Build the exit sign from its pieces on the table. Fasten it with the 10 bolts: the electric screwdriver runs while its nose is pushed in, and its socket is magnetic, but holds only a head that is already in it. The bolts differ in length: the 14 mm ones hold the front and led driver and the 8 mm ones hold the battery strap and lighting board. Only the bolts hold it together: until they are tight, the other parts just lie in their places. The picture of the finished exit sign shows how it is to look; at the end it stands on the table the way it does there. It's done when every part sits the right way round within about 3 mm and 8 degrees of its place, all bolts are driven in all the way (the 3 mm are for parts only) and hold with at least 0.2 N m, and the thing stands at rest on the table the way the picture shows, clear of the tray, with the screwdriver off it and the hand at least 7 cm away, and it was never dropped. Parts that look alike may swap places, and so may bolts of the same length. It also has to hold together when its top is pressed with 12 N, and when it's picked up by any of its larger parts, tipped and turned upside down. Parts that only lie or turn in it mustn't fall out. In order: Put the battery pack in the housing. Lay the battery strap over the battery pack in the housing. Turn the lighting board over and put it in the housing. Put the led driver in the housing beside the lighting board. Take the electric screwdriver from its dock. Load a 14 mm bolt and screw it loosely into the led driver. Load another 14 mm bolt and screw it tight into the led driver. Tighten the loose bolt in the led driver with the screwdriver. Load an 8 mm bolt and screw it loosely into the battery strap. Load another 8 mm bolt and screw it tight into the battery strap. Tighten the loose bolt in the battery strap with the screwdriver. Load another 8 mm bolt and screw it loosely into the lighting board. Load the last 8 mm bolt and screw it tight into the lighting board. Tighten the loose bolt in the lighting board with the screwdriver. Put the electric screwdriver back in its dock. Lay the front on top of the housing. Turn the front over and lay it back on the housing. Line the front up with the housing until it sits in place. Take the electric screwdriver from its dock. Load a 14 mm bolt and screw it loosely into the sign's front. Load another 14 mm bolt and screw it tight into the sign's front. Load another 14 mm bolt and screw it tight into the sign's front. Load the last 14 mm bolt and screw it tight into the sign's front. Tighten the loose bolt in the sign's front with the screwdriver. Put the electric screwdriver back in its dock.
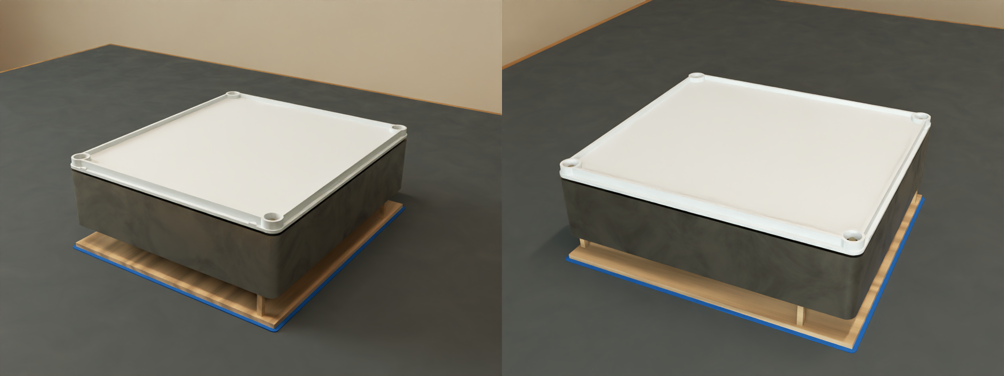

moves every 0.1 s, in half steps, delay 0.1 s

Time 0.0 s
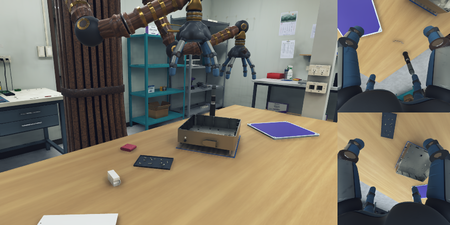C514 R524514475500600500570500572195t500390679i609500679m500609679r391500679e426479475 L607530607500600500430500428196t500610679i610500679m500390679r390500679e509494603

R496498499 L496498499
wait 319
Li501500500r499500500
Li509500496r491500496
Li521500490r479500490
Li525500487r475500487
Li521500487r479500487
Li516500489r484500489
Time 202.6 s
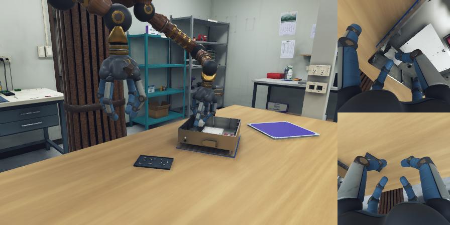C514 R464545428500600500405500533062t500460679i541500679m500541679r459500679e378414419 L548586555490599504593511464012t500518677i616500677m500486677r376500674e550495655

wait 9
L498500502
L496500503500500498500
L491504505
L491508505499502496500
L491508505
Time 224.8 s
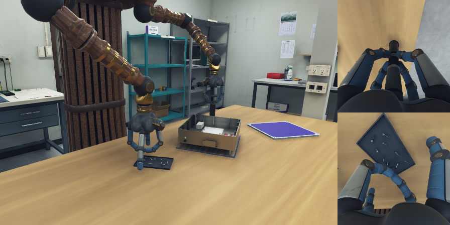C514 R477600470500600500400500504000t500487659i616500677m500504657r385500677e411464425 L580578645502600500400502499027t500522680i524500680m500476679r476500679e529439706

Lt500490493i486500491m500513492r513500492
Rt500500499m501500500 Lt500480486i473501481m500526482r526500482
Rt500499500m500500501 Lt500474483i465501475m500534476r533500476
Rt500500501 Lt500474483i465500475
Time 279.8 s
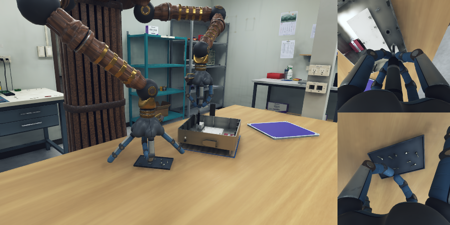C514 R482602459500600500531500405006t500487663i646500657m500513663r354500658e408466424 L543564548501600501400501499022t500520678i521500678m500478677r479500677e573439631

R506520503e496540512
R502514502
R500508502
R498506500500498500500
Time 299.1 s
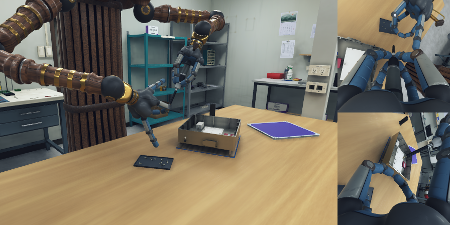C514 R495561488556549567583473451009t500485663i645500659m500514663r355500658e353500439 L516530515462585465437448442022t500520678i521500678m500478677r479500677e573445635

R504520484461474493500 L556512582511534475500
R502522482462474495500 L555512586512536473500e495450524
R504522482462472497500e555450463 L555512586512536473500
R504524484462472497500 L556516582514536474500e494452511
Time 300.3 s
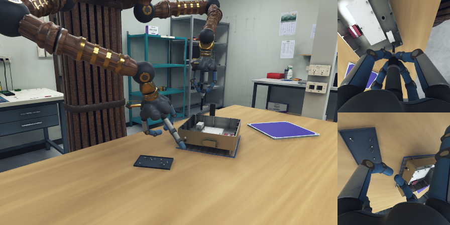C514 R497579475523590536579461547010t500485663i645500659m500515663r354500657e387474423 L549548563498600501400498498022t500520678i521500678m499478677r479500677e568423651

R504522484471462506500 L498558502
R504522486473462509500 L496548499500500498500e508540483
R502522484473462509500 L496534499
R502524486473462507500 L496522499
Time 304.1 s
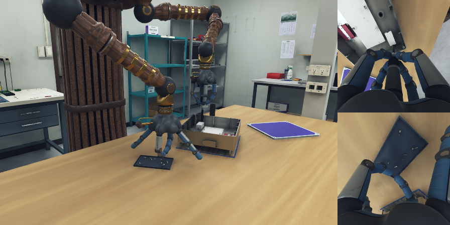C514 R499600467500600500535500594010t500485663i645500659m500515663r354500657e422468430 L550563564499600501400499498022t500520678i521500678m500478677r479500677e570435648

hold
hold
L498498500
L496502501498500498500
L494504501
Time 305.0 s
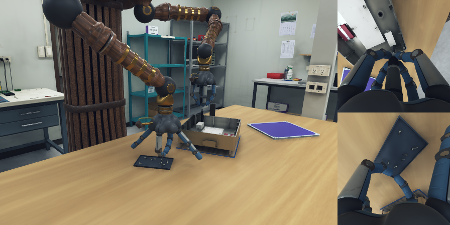C514 R499600467500600500535500594010t500485663i645500659m500515663r354500657e422468430 L550565564501600501400501498022t500520678i521500678m500478677r479500677e570437648

hold
L496500499m501533477
hold
hold
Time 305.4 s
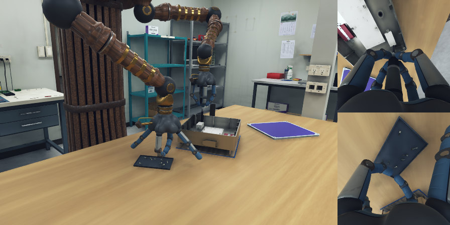C514 R498600466500600500535500594010t500485663i645500659m500515663r354500657e422468430 L550566564501600501400501498022t500520678i521500678m500478677r479500677e570437648

hold
hold
hold
hold
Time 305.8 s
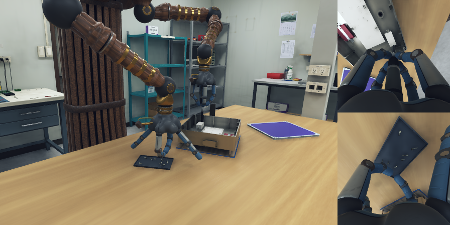C514 R498600466500600500535500594010t500485663i645500659m500515663r354500657e422468430 L550566564501600501400501498022t500520678i521500678m500478677r479500677e570437648

hold
hold
hold
hold
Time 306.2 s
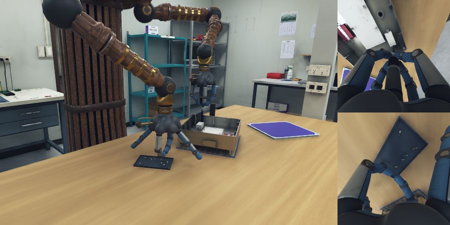C514 R498600466500600500535500594010t500485663i645500659m500515663r354500657e422468430 L550566564501600501400501498022t500520678i521500678m500478677r479500677e570437648

hold
hold
hold
hold
hold
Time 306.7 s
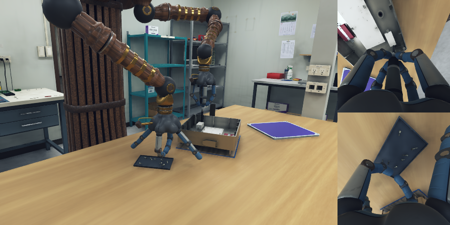C514 R498600466500600500535500594010t500485663i645500659m500515663r354500657e422468430 L550566564501600501400501498022t500520678i521500678m500478677r479500677e570437648

L498498500
L498496502
L496496501
hold
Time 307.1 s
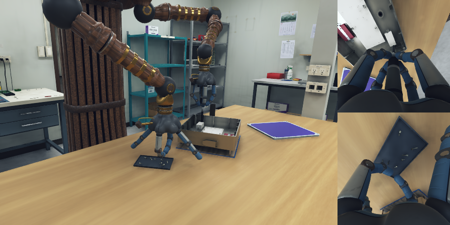C514 R498600466500600500535500594010t500485663i645500659m500515663r354500657e422468430 L550565564501600501400501498022t500520678i521500678m500478677r479500677e570437648

L496498499
L496500499
hold
Lt500477485
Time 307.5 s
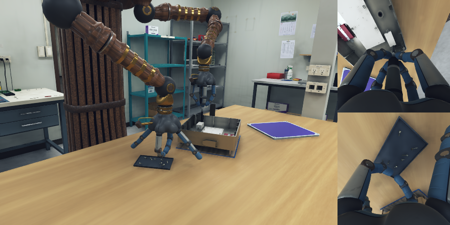C514 R498600466500600500535500594010t500485663i645500659m500515663r354500657e422468430 L549566564501600501400501498022t500520678i521500678m500478677r479500677e570437648

hold
hold
hold
hold
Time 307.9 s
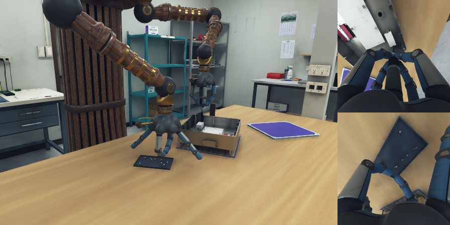C514 R498600466500600500535500594010t500485663i645500659m500515663r354500657e422468430 L549566564501600501400501498022t500520678i521500678m500478677r479500677e570438648

hold
hold
hold
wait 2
Lm500533477
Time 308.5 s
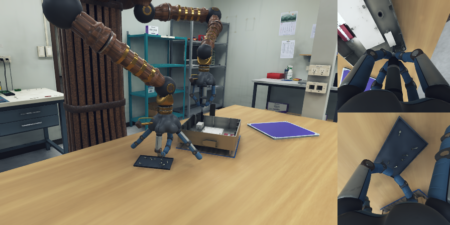C514 R498600466500600500535500594010t500485663i645500659m500515663r354500657e422468430 L549566564501600501400501498022t500520678i521500678m500478677r479500677e570438648

hold
hold
hold
hold
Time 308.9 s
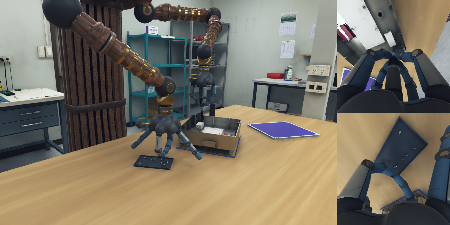C514 R498600466500600500535500594010t500485663i645500659m500515663r354500657e422468430 L549566564501600500400501498022t500520678i521500678m500478677r479501677e570438648

L498498500
L498500500
L496502499
hold
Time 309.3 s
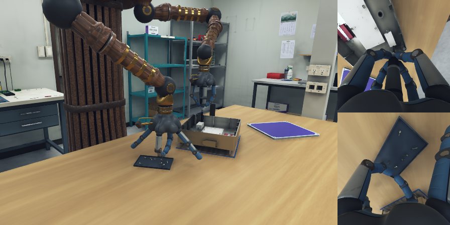C514 R498600466500600500535500594010t500485663i645500659m500515663r354500657e422468430 L549566564501600501400501498022t500520678i521500678m499478677r479501677e570438648

L496500499
L496502499
hold
L498498502
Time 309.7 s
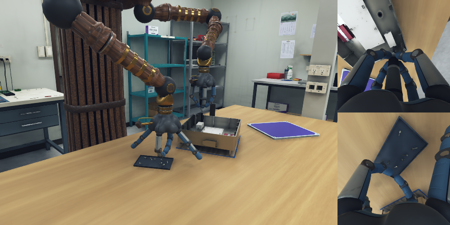C514 R498600466500600500535500594010t500485663i645500659m500515663r354500657e422468430 L549568563501600501400501498022t500520678i521500678m499478677r479501677e570439648

Lm501533477
L498498502
hold
hold
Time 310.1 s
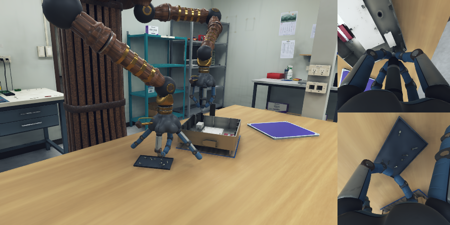C514 R498600466500600500535500594010t500485663i645500659m500515663r354500657e422468430 L549568564501600500400501498022t500520678i521500678m500478677r479501677e570439648

hold
hold
hold
hold
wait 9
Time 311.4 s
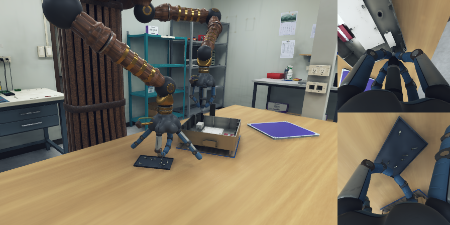C514 R498600466500600500535500594010t500485663i645500659m500515663r354500657e422468430 L549568564501600500400501498022t500520678i521500678m500478677r479501677e570439648

L498500500
L496504499m500533477
L496508499
L496510499r534499475
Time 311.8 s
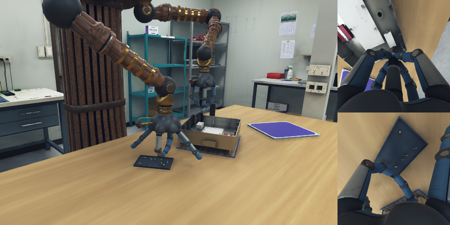C514 R498600466500600500535500594010t500485663i645500659m500515663r354500657e422468430 L549568564501600500400501498022t500520678i521500677m500478677r479500677e570440648

L498512502
L498512502
L498512502
L500514502
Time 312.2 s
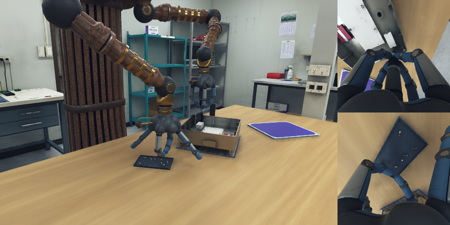C514 R498600466500600500535500594010t500485663i645500659m500515663r354500657e422468430 L549569564501600500400501498022t500520678i521500677m499478677r479500677e570441648

L500514500t500476484r533500477
hold
L498516500
hold
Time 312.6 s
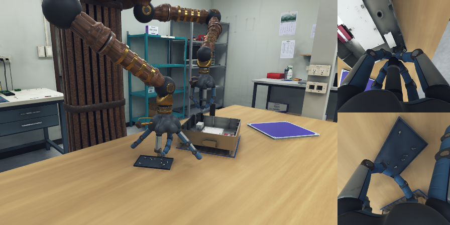C514 R498600466500600500535500594010t500485663i645500659m500515663r354500657e422468430 L549569563501600501400501499022t500520678i521500677m499478677r479501677e570441647

hold
hold
L500516502
hold
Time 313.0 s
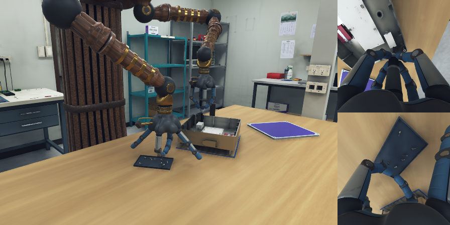C514 R498600466500600500535500594010t500485663i645500659m500515663r354500657e422468430 L549569563501600501400501499022t500520678i521500677m499478677r479501677e570441647

L498518502
hold
L497518504
hold
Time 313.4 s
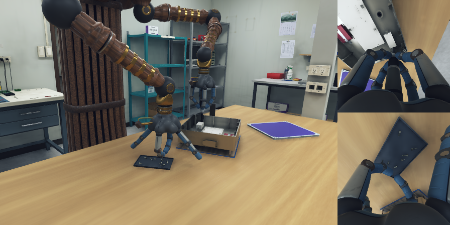C514 R498600466500600500535500594010t500485663i645500659m500515663r354500657e422468430 L549569563501600501400501499022t500520678i521500677m499478677r479501677e570441647

L498520502
hold
Lt500476485e501514490
L500522502
